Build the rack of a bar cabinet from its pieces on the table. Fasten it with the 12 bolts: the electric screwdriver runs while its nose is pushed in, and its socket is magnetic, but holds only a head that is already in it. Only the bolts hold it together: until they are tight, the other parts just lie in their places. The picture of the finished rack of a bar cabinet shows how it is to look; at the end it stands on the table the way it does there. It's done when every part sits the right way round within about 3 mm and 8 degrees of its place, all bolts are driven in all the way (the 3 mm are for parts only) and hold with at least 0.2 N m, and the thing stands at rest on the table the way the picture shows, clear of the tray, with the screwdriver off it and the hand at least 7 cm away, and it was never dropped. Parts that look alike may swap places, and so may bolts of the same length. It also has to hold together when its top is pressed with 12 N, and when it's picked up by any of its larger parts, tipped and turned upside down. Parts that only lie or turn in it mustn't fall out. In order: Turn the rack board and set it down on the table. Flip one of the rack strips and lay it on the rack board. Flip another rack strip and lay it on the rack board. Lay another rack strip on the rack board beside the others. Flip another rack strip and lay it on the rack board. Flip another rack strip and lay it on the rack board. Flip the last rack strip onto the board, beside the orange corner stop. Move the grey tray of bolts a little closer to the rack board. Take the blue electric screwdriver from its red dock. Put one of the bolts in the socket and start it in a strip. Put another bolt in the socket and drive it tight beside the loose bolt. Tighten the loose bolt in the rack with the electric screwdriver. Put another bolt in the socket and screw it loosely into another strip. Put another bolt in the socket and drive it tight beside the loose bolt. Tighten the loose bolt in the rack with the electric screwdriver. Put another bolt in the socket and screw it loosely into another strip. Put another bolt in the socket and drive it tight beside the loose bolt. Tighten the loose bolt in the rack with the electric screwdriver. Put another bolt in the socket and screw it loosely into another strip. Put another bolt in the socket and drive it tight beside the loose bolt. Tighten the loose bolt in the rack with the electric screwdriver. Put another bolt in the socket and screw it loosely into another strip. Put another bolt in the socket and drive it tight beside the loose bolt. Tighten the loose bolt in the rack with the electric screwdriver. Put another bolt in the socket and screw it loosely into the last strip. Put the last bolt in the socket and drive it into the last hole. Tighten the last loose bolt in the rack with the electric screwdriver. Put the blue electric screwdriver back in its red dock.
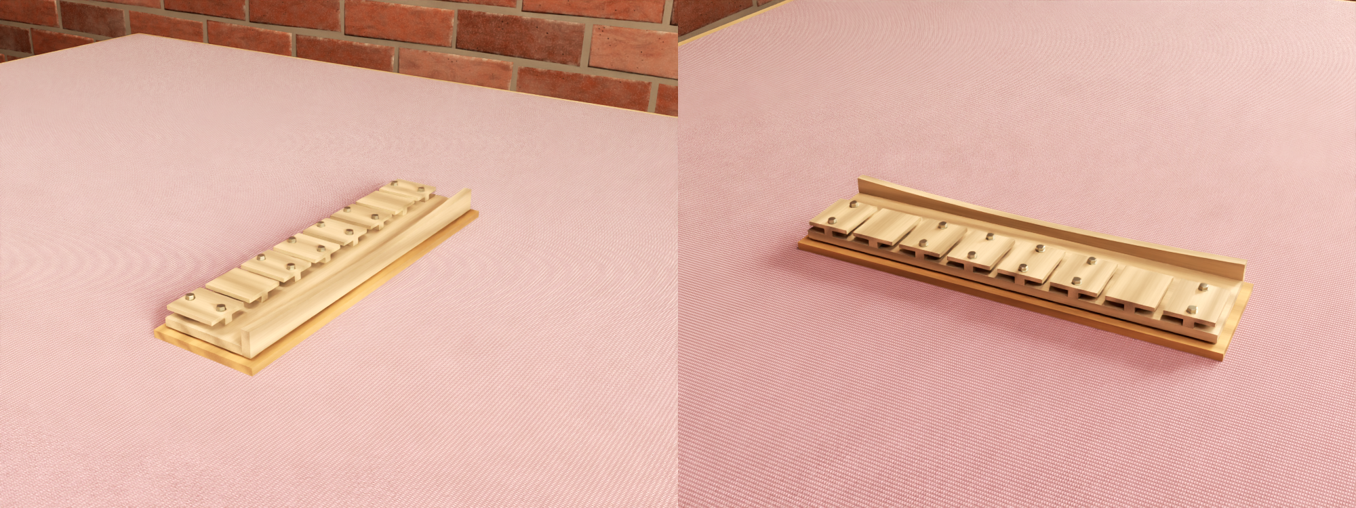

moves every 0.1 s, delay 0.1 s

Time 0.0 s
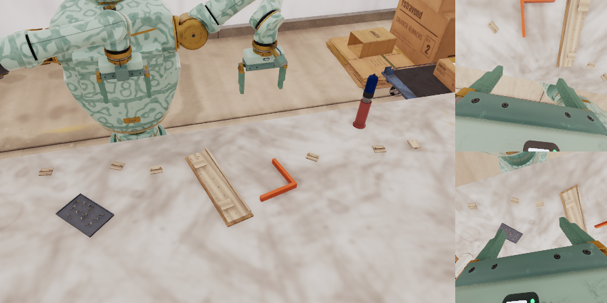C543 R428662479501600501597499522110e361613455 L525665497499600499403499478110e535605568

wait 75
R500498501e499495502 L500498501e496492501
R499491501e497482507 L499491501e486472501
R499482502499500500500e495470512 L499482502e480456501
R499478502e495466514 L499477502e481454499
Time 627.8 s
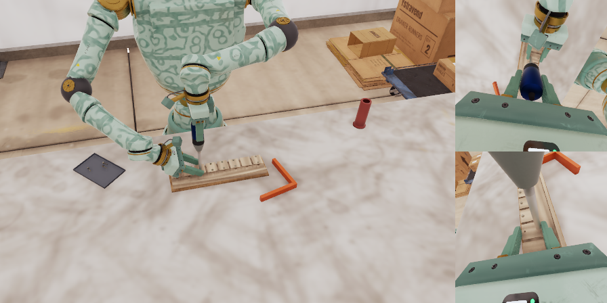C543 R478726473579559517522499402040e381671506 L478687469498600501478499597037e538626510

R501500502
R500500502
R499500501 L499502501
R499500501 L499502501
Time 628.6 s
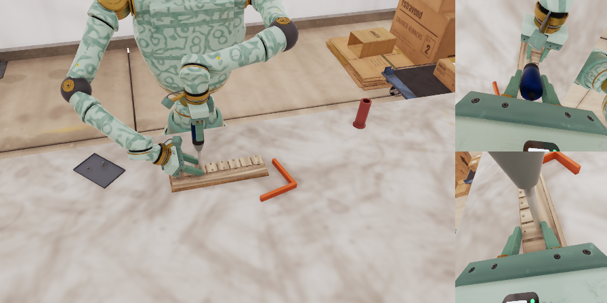C543 R478727474579559517521499402040e381671506 L478687470498600500478499597037e538626510

R499500500
L499502500
R500499500
hold
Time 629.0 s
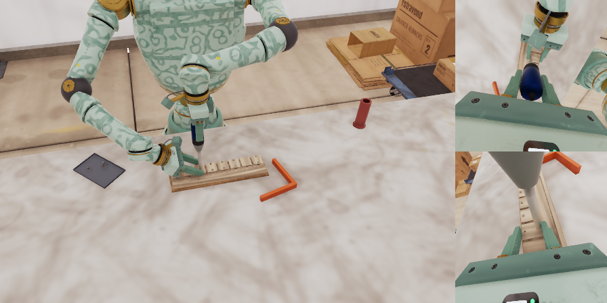C543 R478727474579558517522499402040e381671506 L478687470498600501478499597037e538626510

hold
R500500501
hold
hold
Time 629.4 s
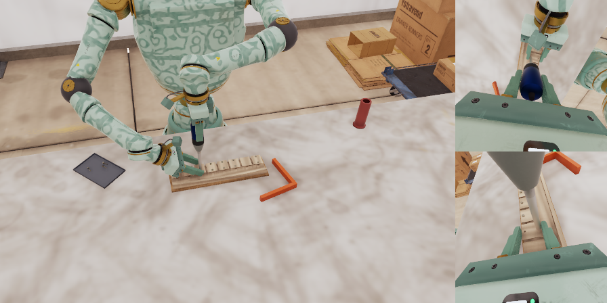C543 R478727474579558517522499402040e381671506 L478687470498600501478499597037e538626510

hold
hold
L500502501
hold
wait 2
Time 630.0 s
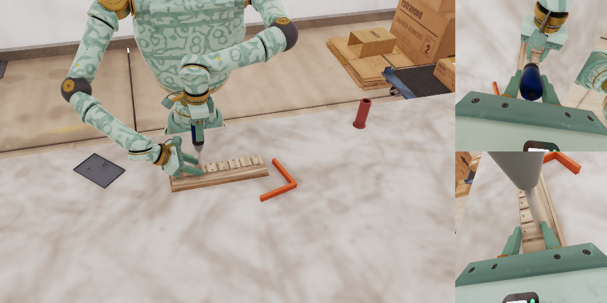C543 R478727474579558517522499402040e381671506 L478687470498600500478499597037e538627510

L499503500
hold
hold
hold
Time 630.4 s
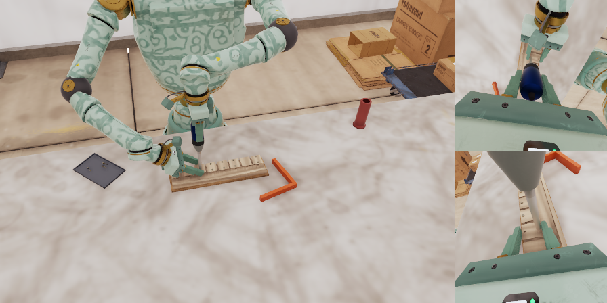C543 R478727474579558517522499402040e381671506 L478688470498600501478499597037e538627510

hold
hold
L500499501
L500494501
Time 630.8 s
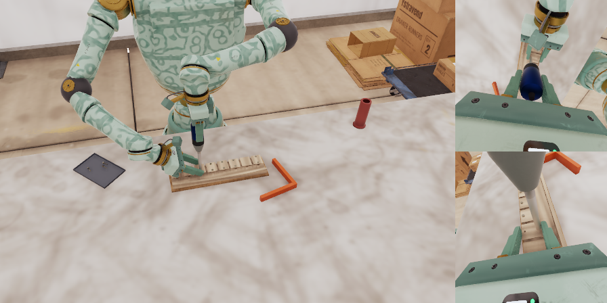C543 R478727474579558517522499402040e381671506 L478688470498600501478499597037e538627510

L500491500
R500499500 L500487500
L500487500
L500487500
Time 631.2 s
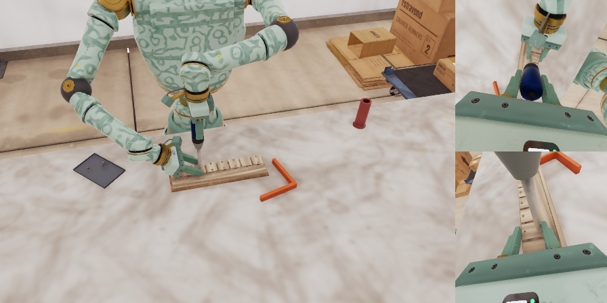C543 R478727474579558518522500402040e381671506 L478685470497600501478499597037e539625510

L500487500
R500499500500500500514 L500488501
L500491501
hold
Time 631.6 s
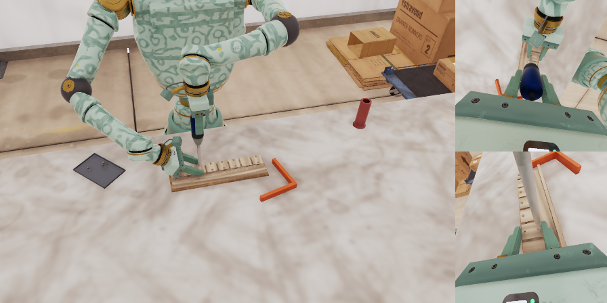C543 R478727474579558518522500402042e381671506 L478680469497600500478499597037e539622510

R500500501
hold
hold
hold
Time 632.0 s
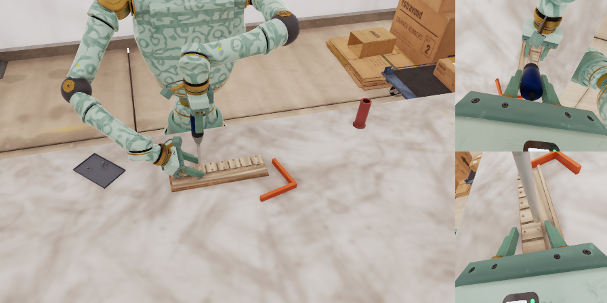C543 R478727474579558518522500402054e381671506 L478679469497600500478499597037e539621510

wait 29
R500498500
R497494500
R493489499
R486486498
R480484496
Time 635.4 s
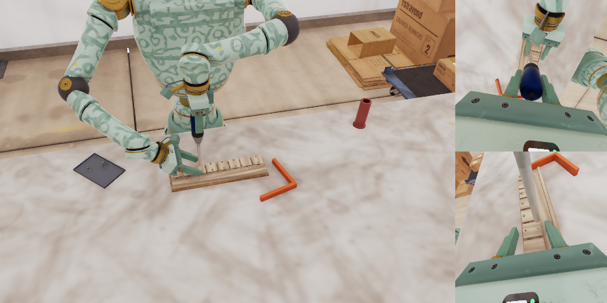C543 R476724473579559518522500402054e379670506 L478679469497600500478499597037e539621510

R469480494
R460478493498499500460
R454484496488491503460
R451491499477482507461
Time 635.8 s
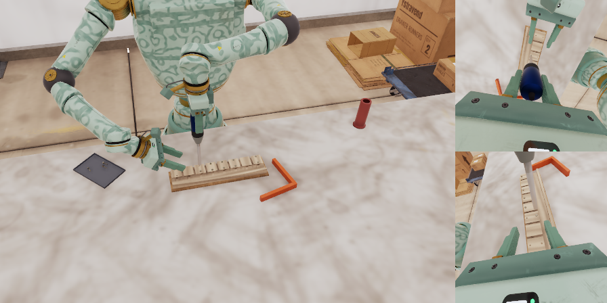C543 R462716470579560516523496403037e369664508 L478679469497600500478499597037e539621510

R449498502469474510500
R448502503466467512500
R446505503466463513500
R446506503468461514500
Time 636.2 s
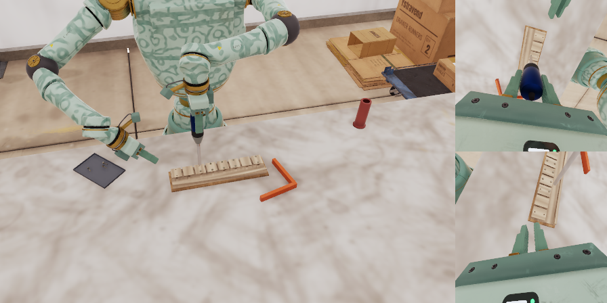C543 R439715470562578513562463431013e357656512 L478679469497600500478499597037e539622510

R447506504472459515500
R446506504475457516500
R446505504478456517500
R446504505481454518500
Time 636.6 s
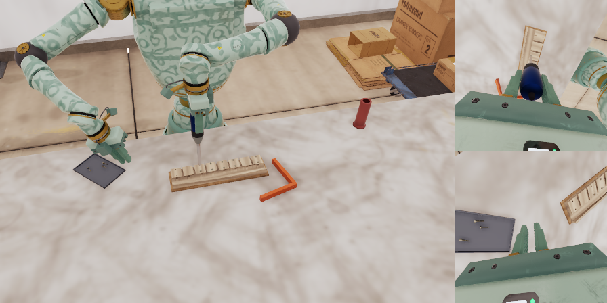C543 R419717471539592509592462488013e349649518 L478679469497600500478499597037e539621510

R446504506486453519500
R447507506489455519500
R456513504493467514500
R467518503497480509500
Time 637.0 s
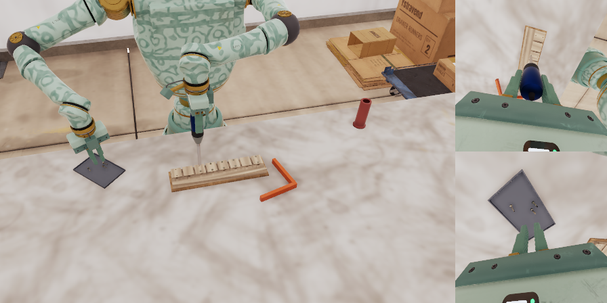C543 R396719473510599503582490556013e343643523 L478679469497600500478499597037e539621510

R482517502499491504500
R494513501
R499507501
R500502501500500501500
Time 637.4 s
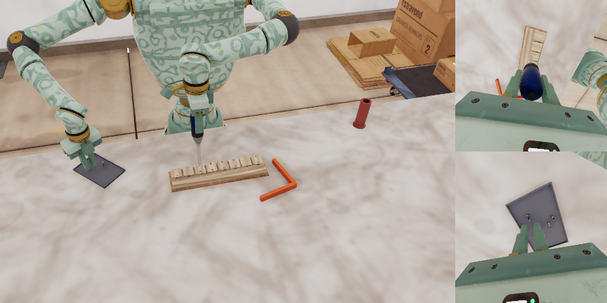C543 R387726474502600501571498571013e342644526 L478679469497600500478499597037e539621510

hold
hold
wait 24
R497503502500502500500
R495507503500505500500
